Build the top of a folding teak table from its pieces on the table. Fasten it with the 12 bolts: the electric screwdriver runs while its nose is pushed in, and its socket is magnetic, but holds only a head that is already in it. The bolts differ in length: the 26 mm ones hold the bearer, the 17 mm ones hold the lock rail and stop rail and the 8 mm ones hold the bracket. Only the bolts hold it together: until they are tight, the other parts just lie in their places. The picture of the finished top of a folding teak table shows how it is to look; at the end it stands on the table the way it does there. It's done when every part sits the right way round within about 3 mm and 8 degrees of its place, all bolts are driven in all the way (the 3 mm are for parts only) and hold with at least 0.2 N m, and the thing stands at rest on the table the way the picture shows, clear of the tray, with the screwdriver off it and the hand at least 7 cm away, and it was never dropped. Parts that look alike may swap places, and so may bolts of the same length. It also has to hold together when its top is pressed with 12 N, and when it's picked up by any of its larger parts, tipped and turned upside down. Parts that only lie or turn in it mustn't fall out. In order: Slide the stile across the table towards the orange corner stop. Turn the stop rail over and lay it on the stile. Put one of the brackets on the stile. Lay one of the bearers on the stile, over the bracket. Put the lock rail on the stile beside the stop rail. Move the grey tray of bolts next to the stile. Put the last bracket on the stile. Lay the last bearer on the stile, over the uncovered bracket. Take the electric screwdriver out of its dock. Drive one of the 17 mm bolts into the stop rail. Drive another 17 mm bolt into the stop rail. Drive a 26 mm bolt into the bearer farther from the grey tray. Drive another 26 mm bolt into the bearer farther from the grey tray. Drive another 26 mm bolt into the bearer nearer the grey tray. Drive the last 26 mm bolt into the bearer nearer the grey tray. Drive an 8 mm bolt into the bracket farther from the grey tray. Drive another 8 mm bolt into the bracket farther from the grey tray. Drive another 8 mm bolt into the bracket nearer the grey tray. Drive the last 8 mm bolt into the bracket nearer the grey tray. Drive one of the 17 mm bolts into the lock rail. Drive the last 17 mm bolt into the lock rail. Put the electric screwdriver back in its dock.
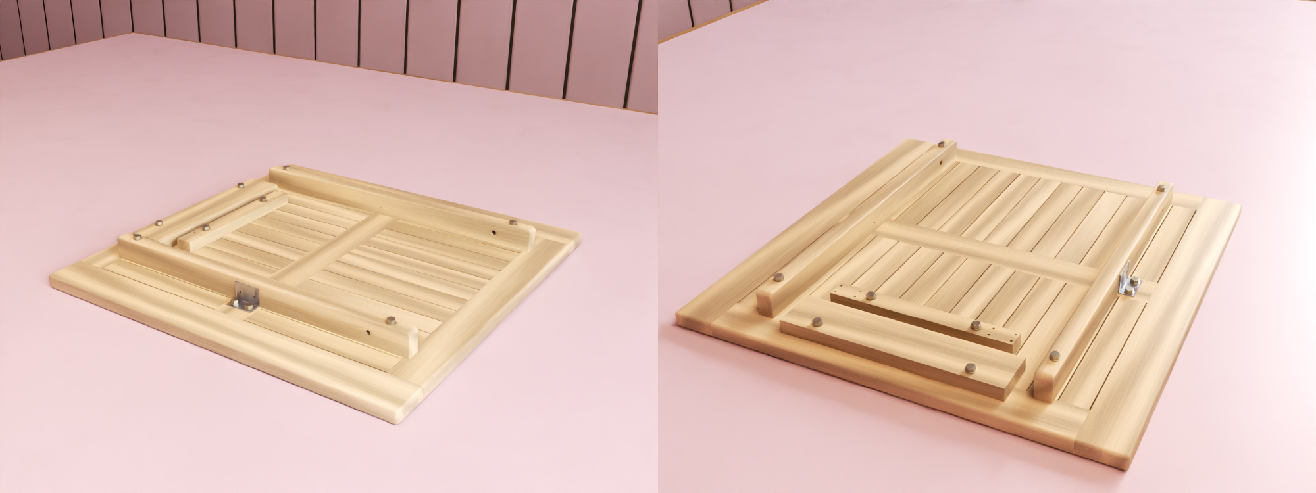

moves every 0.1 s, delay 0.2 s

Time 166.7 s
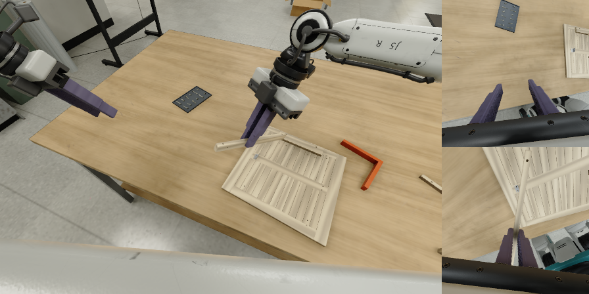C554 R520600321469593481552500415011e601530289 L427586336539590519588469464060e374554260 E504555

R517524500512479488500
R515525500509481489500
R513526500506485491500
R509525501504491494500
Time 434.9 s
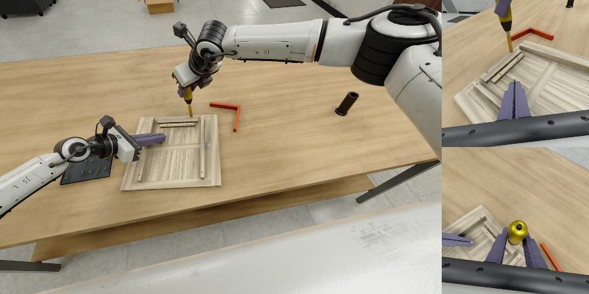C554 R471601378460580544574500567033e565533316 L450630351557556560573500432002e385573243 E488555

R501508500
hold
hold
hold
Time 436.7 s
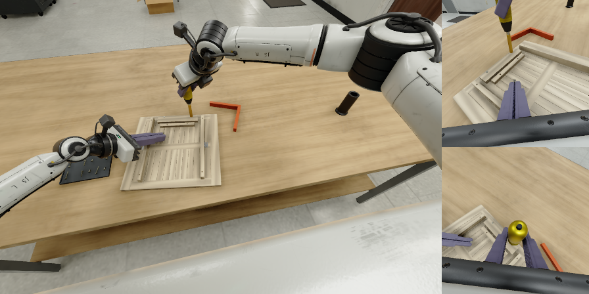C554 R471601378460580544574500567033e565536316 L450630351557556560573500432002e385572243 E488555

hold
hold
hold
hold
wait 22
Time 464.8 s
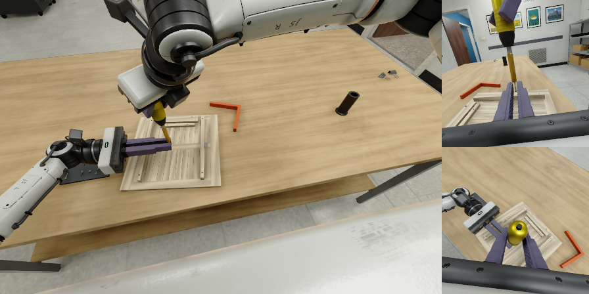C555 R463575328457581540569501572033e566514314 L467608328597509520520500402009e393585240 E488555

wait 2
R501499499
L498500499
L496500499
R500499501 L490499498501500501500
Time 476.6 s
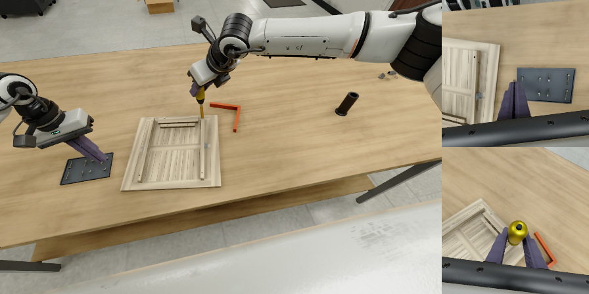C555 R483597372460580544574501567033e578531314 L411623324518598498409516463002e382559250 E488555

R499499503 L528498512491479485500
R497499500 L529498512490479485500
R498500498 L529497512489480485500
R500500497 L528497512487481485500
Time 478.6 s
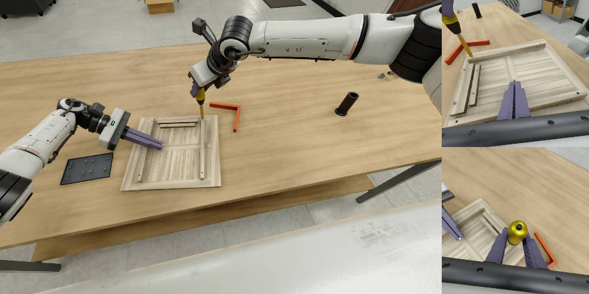C554 R483597373460580544574501567033e578531314 L451631341583556495494500400002e411569273 E488555

L500504499
hold
hold
hold
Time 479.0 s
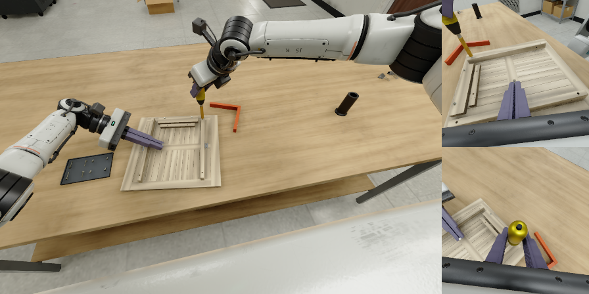C554 R483597373460580544574501567033e579531315 L451631341583556495494500400002e411569274 E488555

R500505500
hold
hold
hold
R500505500
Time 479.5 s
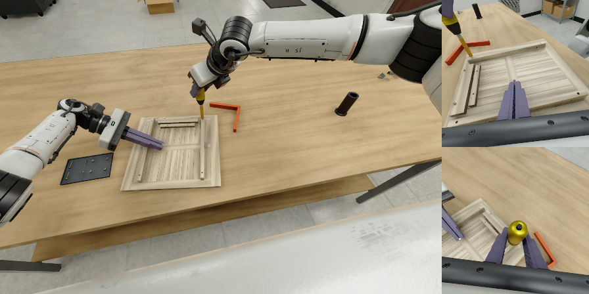C554 R483597373460580544574501567033e578531315 L451631341583556496494500400002e411569273 E488555

hold
hold
hold
hold
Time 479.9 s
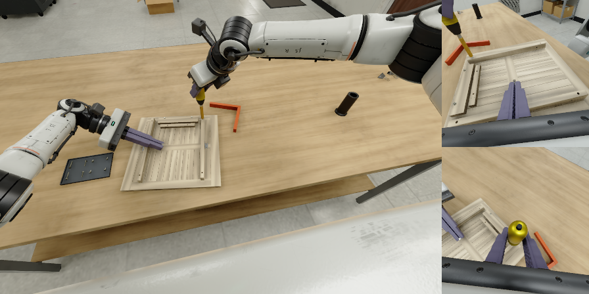C554 R483598373460580544574500567033e578531315 L451631341583556496494500400002e411569273 E488555

hold
hold
hold
hold
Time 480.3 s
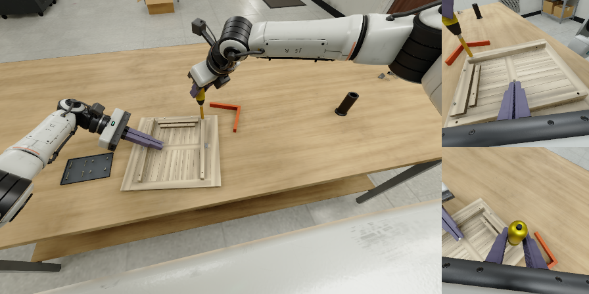C554 R483598373460580544574500567033e578531315 L451631341583556496494500400002e411569273 E488555

hold
hold
hold
hold
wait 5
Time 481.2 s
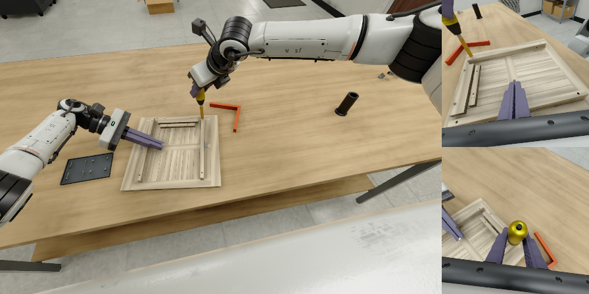C554 R483598373460580544574500567033e578531315 L451631341583556496494500400002e411569273 E488555

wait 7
R500506500
hold
R500507500
hold
R500507500
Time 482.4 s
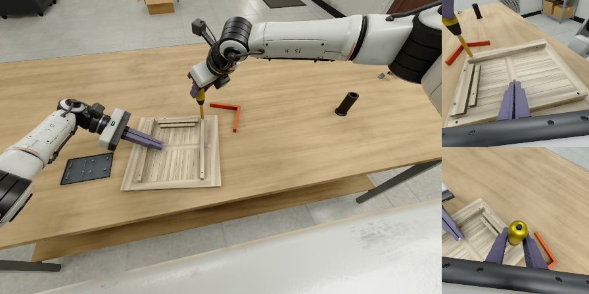C554 R483598373460580544574500567033e578531315 L451631341583556496494500400002e411569273 E488555

R500507500
R500508500
hold
hold
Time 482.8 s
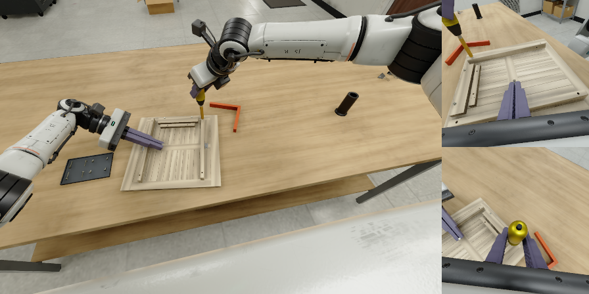C554 R483598373460580544574500567033e578532315 L451631341583556496495501400002e411569273 E488555

R501507500
R501508500
hold
R500508500
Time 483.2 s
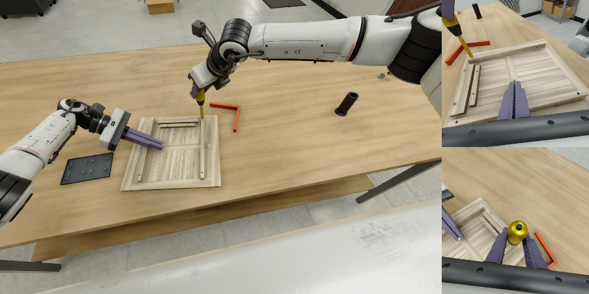C554 R483598373460580544574500567033e578532315 L451631341583556496495501400002e411569273 E488555

hold
hold
R500508500
hold
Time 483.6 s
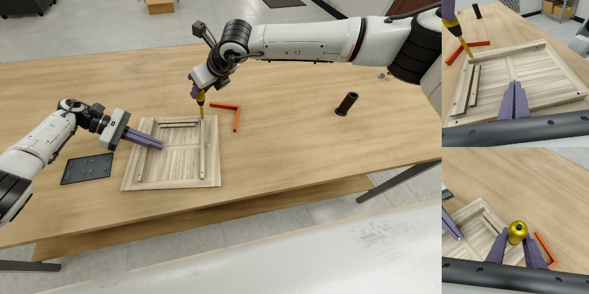C554 R483599373460580544574500567033e578532315 L451631341583556496495501400002e411569273 E488555

hold
R501508500
hold
R500508500
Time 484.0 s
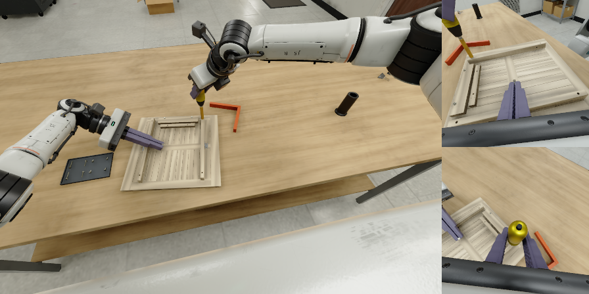C554 R483599373460580544574500567033e578532315 L451631341583556496495501400002e411569273 E488555

R500508500
hold
hold
R500508500
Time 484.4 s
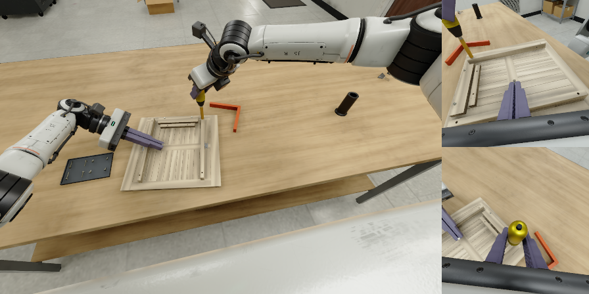C554 R483599373460580544574500567033e578532315 L451631341583556496495501400002e411569273 E488555

hold
R500508500
hold
R501508500
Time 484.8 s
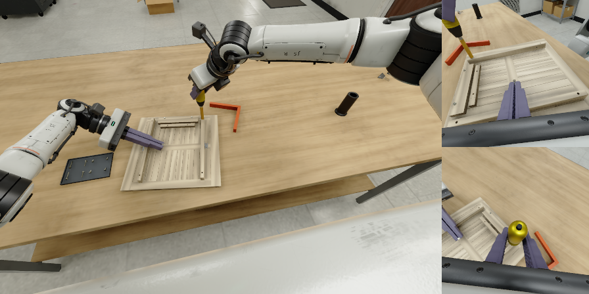C554 R483599373460580544574500567033e578532315 L451631341583556496494501400002e411569273 E488555

hold
R500509500
hold
hold
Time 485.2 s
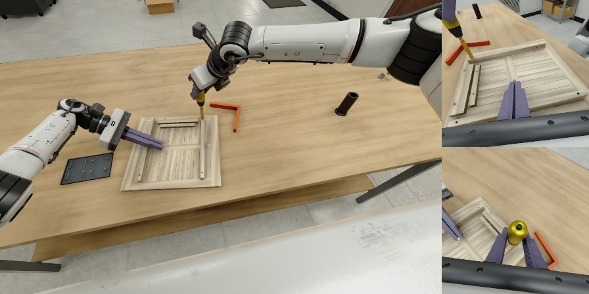C554 R483599373460580544574500567033e578532315 L451631341583556496494501400002e411569273 E488555

hold
hold
hold
hold
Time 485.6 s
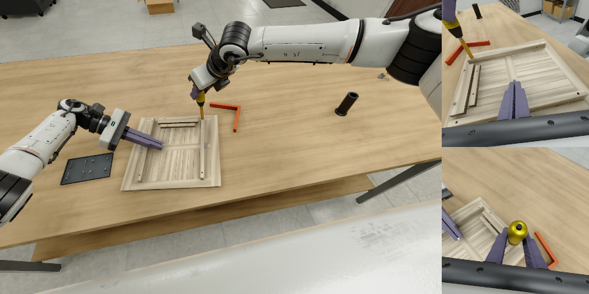C554 R483600373460580544574500567033e578532315 L451631341583556496494501400002e411569273 E488555

hold
hold
hold
Re502525499
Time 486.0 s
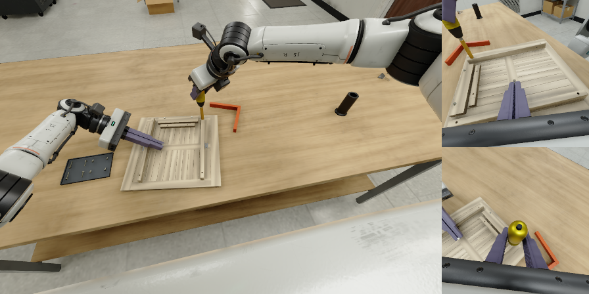C554 R483600373460580544574500567033e578532315 L451631341583556496494500400002e411569273 E488555

hold
R501508500
hold
hold
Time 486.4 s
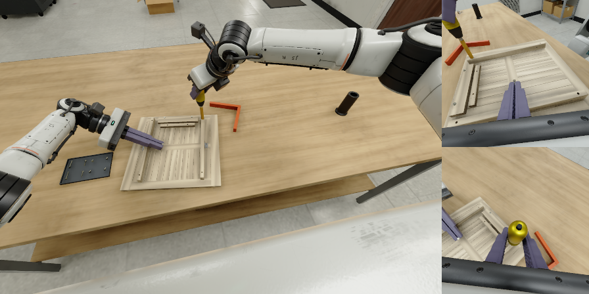C554 R483599373460580544574500567033e578537315 L451630341583556496494500400002e411569273 E488555

hold
hold
hold
hold
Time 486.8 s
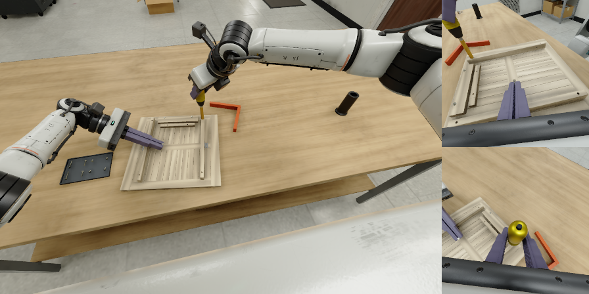C554 R483599373460580544574500567033e579537315 L451630341583556496494500400002e411569273 E488555

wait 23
R501507500
R501503500
R501498500 L500503500
R502491500
R502481499
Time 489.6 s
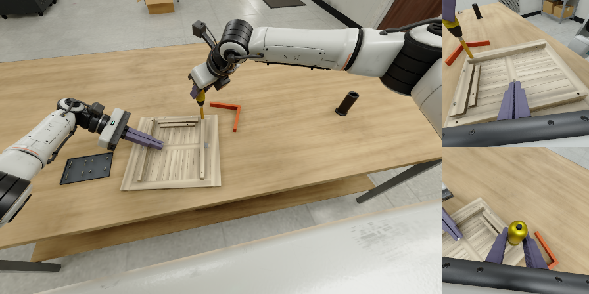C554 R483598373460580544574501567033e579537314 L451630341583556496494500400002e411569273 E488555

R502465500 L500501499
R500458500 L500498499
R499458499500501500500 L501488499500499499500
R497461495500504500500 L504478497501498496500
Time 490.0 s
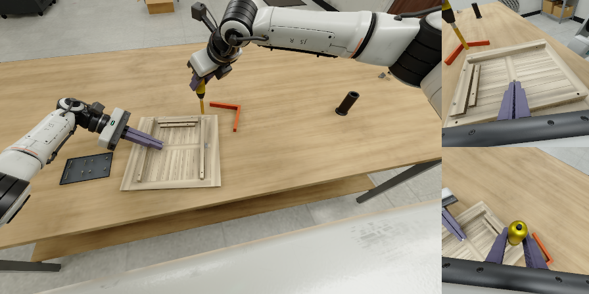C554 R484588373460580544574501567033e580533314 L452630340582556495494500400002e410570273 E488555

R491472482499510499500 L511473490501494489500
R484483469498516499500 L518473484502491481500
R481490460499519499500 L522474480502489476500
R482493458499521499500 L524474479502488475500
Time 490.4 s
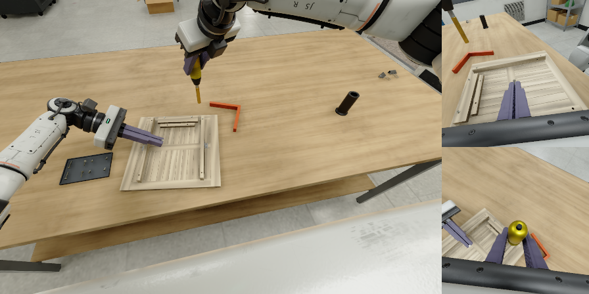C555 R481574367466581547581501558033e577525314 L455621338588548501501501400002e403573265 E488555

R482493457499521500500 L521476481502489477500
R482493456500521500500 L515480484501492480500
R483494454501522500500 L508488490501495488500
R484496454502521500500 L503495496501498495500
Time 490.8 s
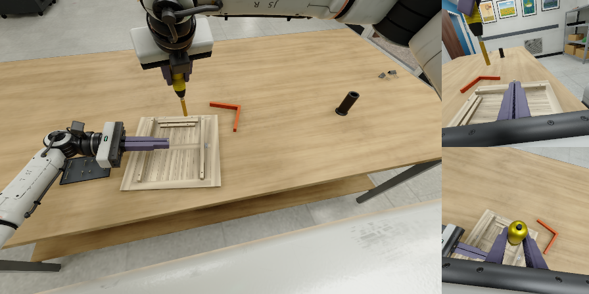C555 R473571349482582554595501531033e563518314 L465610329597516518518501402002e398586244 E488555

R486499462502517501500 L501499499500500498500
R490501474502512501500
R495502487501506500500
R498503496500502500500
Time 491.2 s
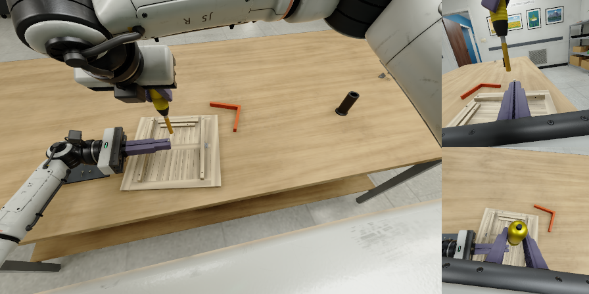C554 R466570331498580559600501503033e543513311 L466608328598508520520500402002e399590239 E488555

hold
hold
hold
hold
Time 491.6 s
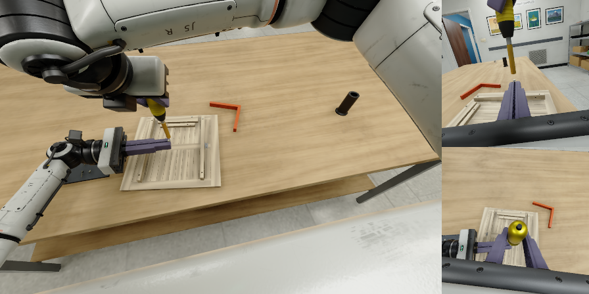C555 R465571329500580560600501499033e538513309 L466608328598508520520500402002e399590239 E488555

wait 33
R499500500
R498505500
R498509499
R499508499
R499504499
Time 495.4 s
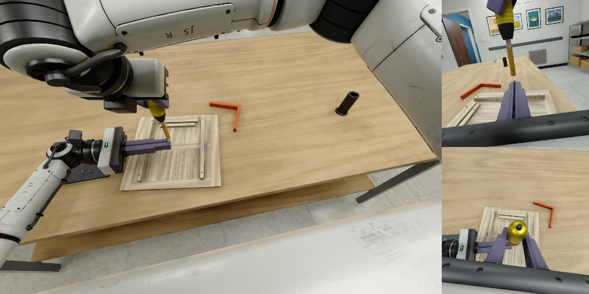C555 R465572330500580560600501499033e538514309 L466608328598508520520500402002e399590239 E488555

R498502500
R497501500
R499501498
R501501498
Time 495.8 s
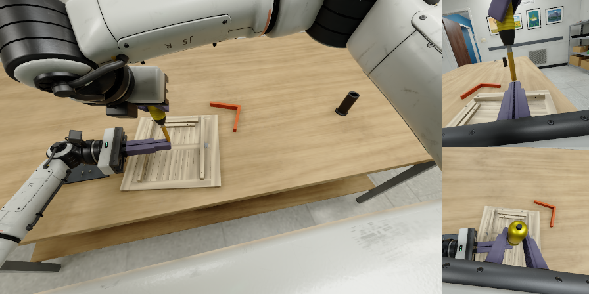C555 R464575330500580560600500499033e537515309 L466608328598508520520500402002e398590239 E488555

R502501500
R502500502 L501498500
R500500502
R498500501
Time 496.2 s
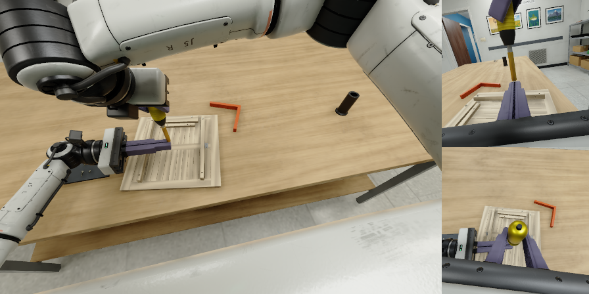C555 R465575329500580560600501500033e537515310 L466608328598508520520500402002e398590239 E488555

R498501499
R499501498
hold
R500501500500497501500
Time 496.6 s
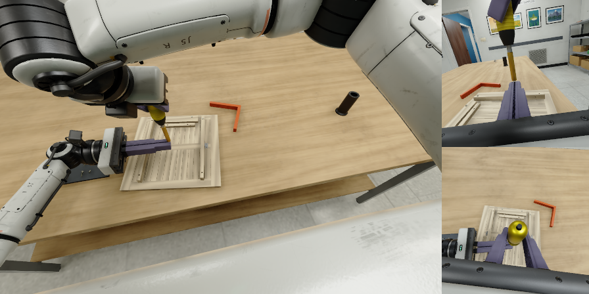C555 R464575329500580560600500499033e537515309 L466608327598509520520500402002e398590239 E488555

R499501500500487501500
R498500500500477501500
R498500500499473501500
R498500500499473500500
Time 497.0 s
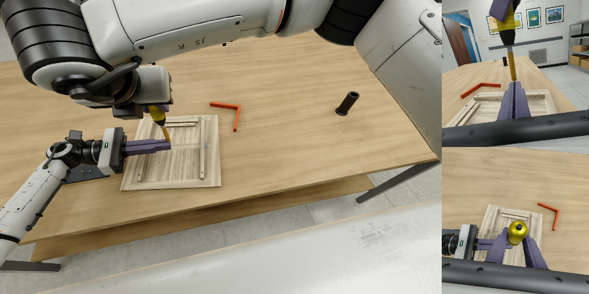C555 R464575329495580560600500508033e540515310 L466608327598509520520500402002e399590239 E488555

R498500499500473500500
R498500498500472500500
R499500499500472500500
R499500499500473500500
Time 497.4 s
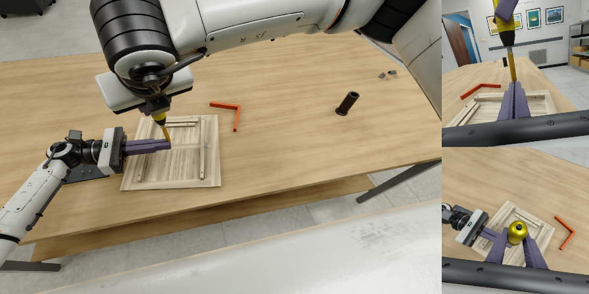C555 R464575329472580552588501547033e555516314 L466608327598508520520500402001e398590239 E488555

R499500498500473500500
R499500499500478500500
R500500500500498500500
R500501501501518500500
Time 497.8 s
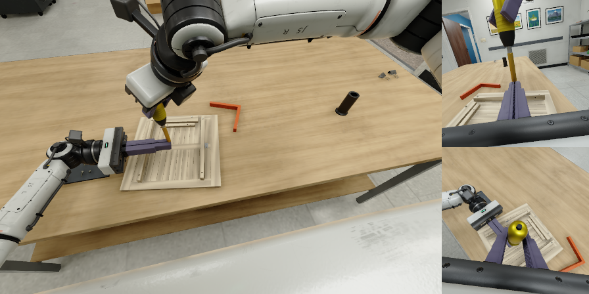C555 R463575328451580534558501582033e570520315 L466608327598508520520500402002e398590239 E488555

R500501501501527500500
R501501501500525500500
R501501501500515500500
hold
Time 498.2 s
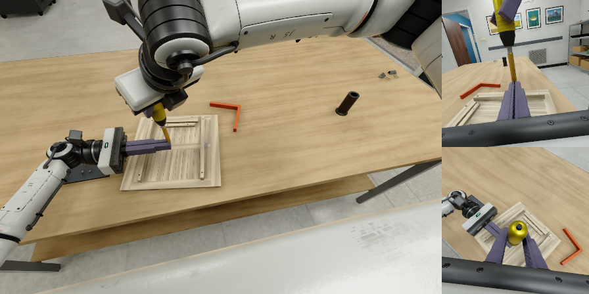C554 R463575328459580543573501568033e565519315 L466608327598508520520500402001e399590239 E488555

hold
hold
hold
hold
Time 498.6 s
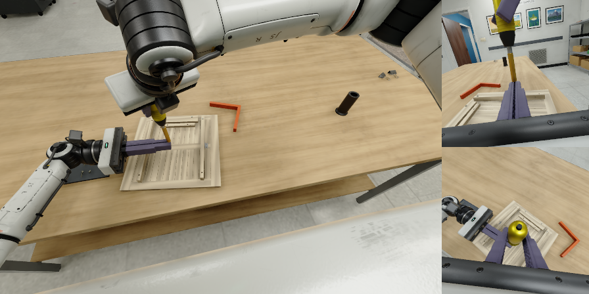C555 R463575329465580548581500558033e560518314 L466608327598508520520500402002e398590239 E488555

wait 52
L500499500500500500515
L500499500500500500508
hold
hold
hold
hold
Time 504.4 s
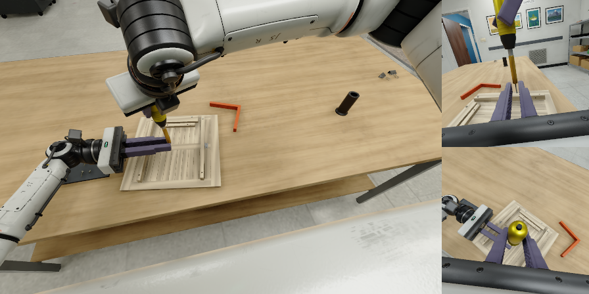C555 R463576329465580548581501558033e560518314 L466608328598509520520500402010e398590239 E488555

hold
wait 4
L498501500
L494501499
R501499499 L486500499501500501500
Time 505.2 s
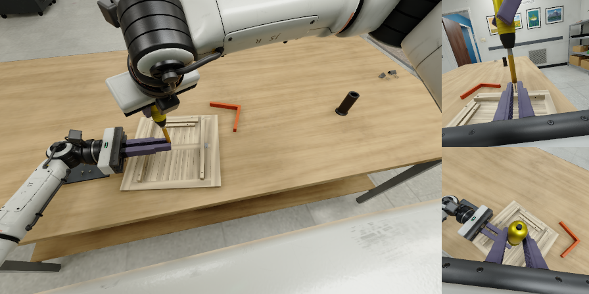C555 R463576329465580548581501558033e560518314 L466608327598508520520500402010e398590239 E488555

R504499498 L478500498503500504500
R514503491500498500500 L471502497507501511500
R526509484500496500500 L468504496511503517500
R535514479500495500500 L467506498513505521500
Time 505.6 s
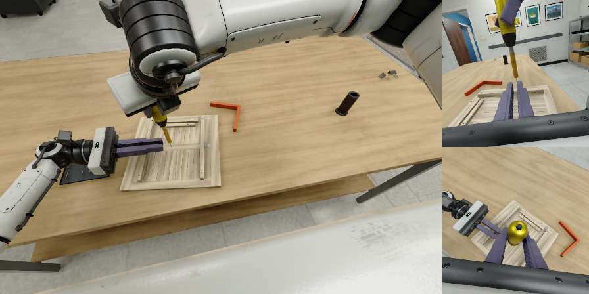C555 R464576328465580548581501558033e561518314 L460608327597510521520503402009e396588238 E488555

R538516477499495499500 L466508499513506523500
R535517479499496499500 L465510499513508524500
R529517483500496500500 L464510500513509524500
R518518490 L465509499512510523500
